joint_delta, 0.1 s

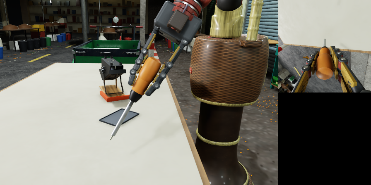R joints -68 53 13 56 -36 37 8, 462 794 260, 49 25 -84, -87 16 -46, 34. Torso joints 320. Base. Camera 454 1289 400, 3 -95 -31, -100 -3 1

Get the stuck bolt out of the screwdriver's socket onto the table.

R482539503469429545538484 B500500500
